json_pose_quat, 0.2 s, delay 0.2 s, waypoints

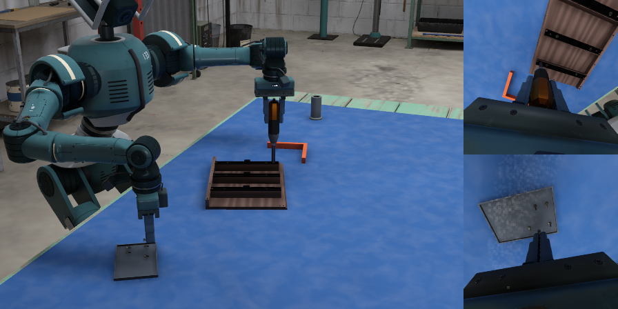R 530 -349 44, 0 0 -100, -74 67 0, 2. L 485 211 171, -1 0 -100, -76 -65 0, 32. Base. Camera 1478 -1224 747, -58 73 -37, 78 62 -1
{"right": {"position": [0.530, -0.349, 0.044], "rotation": [0.001, -0.404, 0.915, 0.002], "gripper": 0.002}, "left": {"position": [0.485, 0.211, 0.171], "rotation": [0.000, -0.909, 0.416, 0.003], "gripper": 0.032}, "base": [0.000, 0.000, 0.000]}

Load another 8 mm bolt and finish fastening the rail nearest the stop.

{"right": {"position": [0.527, -0.340, 0.047], "rotation": [0.026, -0.507, 0.861, 0.012], "gripper": 0.000}, "left": {"position": [0.482, 0.210, 0.170], "rotation": [0.011, -0.909, 0.416, -0.004], "gripper": 0.000}}
